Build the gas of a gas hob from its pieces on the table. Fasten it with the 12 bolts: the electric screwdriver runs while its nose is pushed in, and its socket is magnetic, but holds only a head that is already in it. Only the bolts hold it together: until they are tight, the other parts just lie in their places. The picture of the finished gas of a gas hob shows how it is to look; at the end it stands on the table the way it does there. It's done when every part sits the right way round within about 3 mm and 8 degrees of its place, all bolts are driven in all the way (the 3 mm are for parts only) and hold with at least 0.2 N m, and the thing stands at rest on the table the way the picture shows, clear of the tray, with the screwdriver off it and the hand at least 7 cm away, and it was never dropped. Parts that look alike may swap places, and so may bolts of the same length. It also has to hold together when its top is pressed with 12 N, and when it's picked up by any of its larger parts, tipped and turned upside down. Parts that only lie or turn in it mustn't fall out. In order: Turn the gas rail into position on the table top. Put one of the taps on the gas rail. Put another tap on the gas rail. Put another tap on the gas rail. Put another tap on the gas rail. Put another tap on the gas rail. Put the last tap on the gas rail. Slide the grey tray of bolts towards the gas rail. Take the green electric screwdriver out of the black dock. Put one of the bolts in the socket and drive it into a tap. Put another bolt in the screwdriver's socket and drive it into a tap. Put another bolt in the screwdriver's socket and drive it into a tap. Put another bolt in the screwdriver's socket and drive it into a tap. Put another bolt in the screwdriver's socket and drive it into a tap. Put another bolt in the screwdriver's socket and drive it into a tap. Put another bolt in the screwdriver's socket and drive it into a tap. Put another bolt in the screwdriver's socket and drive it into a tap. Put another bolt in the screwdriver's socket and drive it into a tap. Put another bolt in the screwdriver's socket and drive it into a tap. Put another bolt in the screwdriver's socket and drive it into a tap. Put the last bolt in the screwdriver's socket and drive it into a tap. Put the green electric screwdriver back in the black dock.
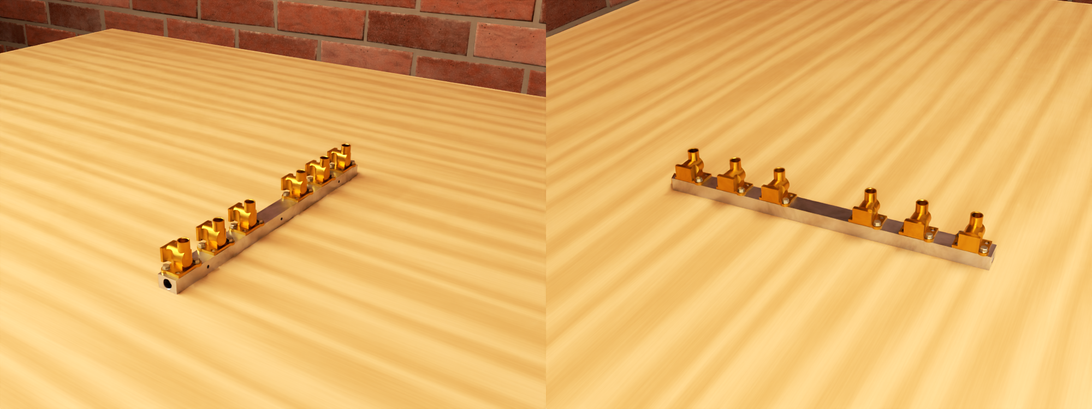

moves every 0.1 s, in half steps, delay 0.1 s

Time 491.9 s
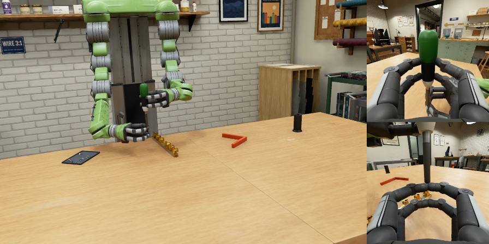C515 R459595584595500469469500405000t518494630i518507630m482505629r482495629e391557671 L458561585435500424424501565022t519519645i518481645m482482645r482520646e484553708

Li499544471m499543473r499455471
Li499544471m499543473r499455471
R501496503t501517486 Li499544471m499543473r499455471
R501500503 Lm499543473r499455471
R499502502i500472474
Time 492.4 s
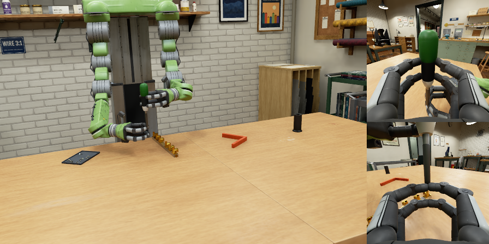C515 R459595584595500469469500405000t518494630i518506630m482505629r482495629e391557671 L458561584435500424424501565022t519519645i518481645m482482645r482520646e484553708

R499502502
R500500500
hold
hold
hold
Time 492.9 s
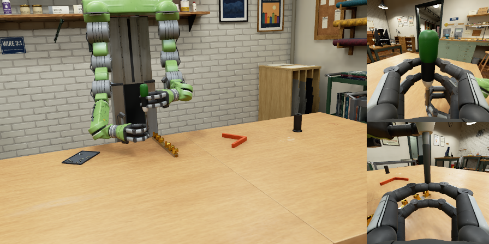C515 R459596584595500469469500405000t518494630i518506630m482505629r482495629e391557670 L458561585435500424424501565022t519519645i518481645m482482645r482519646e484553708

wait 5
Rt500510493i500482488m500483489r500517489 Lt499470484
Rt500501499i500498499m500498499r500502499
Rt500499500i500501500m500501500r500499500
Rt500498500i500502500 Lt500470484
Rt500498500i500503500m500501499r500499499
Rt500497500i500503500m500502499r500498499
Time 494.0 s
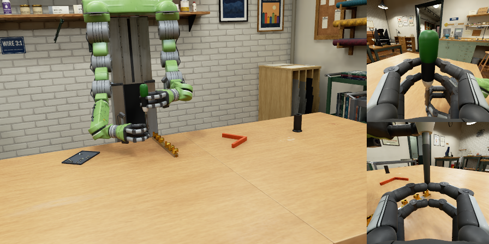C515 R459596584595500469469500405000t518492630i518507630m482507630r482493630e391557670 L458561585435500424424501565022t518519645i518481645m482482645r482519646e484553708

Rt500491500i500510500m500508500r500492500
Rt500489500i500511500
Rt500490501i500507500m500507501
Rt500497501i500502501r500497501
R498506506t500498500i500502500m500505500r500495500
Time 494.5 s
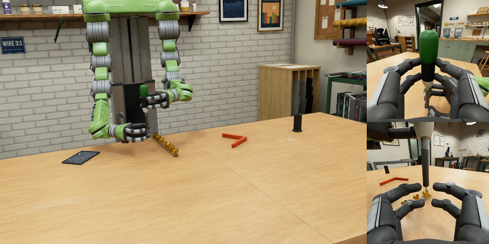C515 R459595584595500469469500405020t518481630i518517630m482515630r482485630e391557670 L458562585435501424424501565022t518519645i518481645m482482645r482519646e484553708

R493516508t500496500i500506500m500508500r500492500
R490522509t500498500i500504500m500505500r500495500
R489524506t500494500i500508500m500508500r500492500
R492518505t500494500i500507500m500507500r500493500
hold
